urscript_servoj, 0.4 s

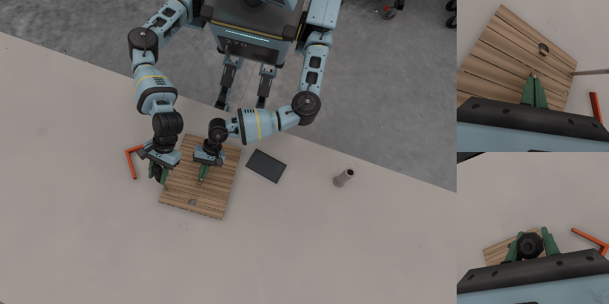R joints 129 14 -100 57 -107 68 -122, 762 -140 942, 54 -10 -83, -18 -98 0, 34. L joints 112 9 -95 75 50 -62 -85, 670 -22 813, 58 -13 -80, 20 -93 30, 2. Torso joints 352. Base. Camera 1010 138 1811, -42 -8 -90, -28 96 5
servoj([2.2452, 0.2442, -1.7414, 0.9921, -1.8749, 1.1840, -2.1252]) # right
rq_move(175) # right
servoj([1.9545, 0.1487, -1.6593, 1.3004, 0.8732, -1.0874, -1.4899]) # left
rq_move(251) # left
set_torso([0.352])
set_base([0.000, 0.000, 0.0000])

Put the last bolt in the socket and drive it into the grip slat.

servoj([2.2363, 0.2421, -1.7436, 0.9870, -1.8748, 1.1783, -2.1248]) # right
rq_move(255) # right
servoj([1.9903, 0.0014, -1.7735, 1.1295, 0.8345, -0.9684, -1.8578]) # left
rq_move(255) # left
